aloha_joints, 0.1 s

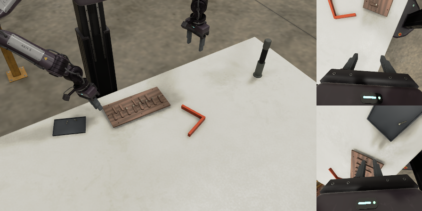R joints 46 61 -101 107 -18 -25 1, 362 -178 73, 28 30 -91, -88 -30 -36, 21. L joints 103 71 -122 115 -70 -5 52, 389 328 254, 0 0 -100, -98 -17 0, 68. Torso joints 882. Base. Camera 1350 -430 1148, -59 34 -74, 50 86 0
[1.793, 1.242, -2.132, 2.008, -1.221, -0.084, 0.905, 0.62, 0.797, 1.059, -1.768, 1.863, -0.308, -0.430, 0.014, 0.19, 0.882, 0.000, 0.000, 0.000]

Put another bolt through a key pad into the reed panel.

[1.793, 1.242, -2.132, 2.008, -1.221, -0.084, 0.905, 0.62, 0.795, 1.104, -1.841, 1.928, -0.245, -0.710, -0.231, 0.19, 0.882, 0.000, 0.000, 0.000]
